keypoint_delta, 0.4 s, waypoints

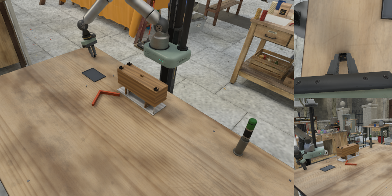R -363 831 1472, 29 94 -19, -55 0 -83, 18. Base. Camera 1620, 4 65 76, 100 -6 0

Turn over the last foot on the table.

R465530524554454443573454473 B500500500
